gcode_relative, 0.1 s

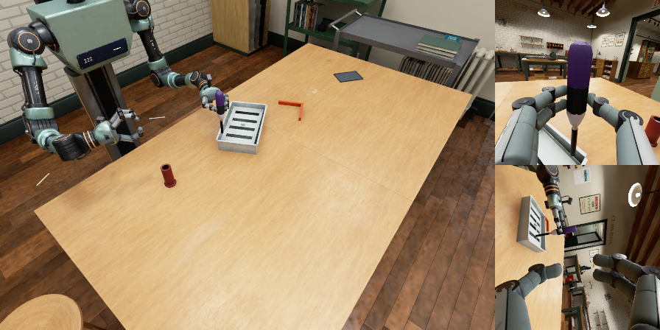R 584 -155 276, 35 94 4, 11 -8 99, 40, tips 0 -29 129, 12 28 131, -12 28 131. L 663 144 210, 91 -42 0, -42 -91 3, 24, tips 0 20 146, 12 -21 146, -12 -21 146. Base. Camera 1371 -516 877, -45 53 -72, 77 64 -1

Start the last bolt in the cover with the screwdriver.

T1 G91 G1 X0.0 Y0.0 Z0.0 A0.0 B0.0 C0.0 S40.6
T2 G91 G1 X-0.3 Y-0.6 Z0.2 A0.0 B0.0 C-1.3 S9.3
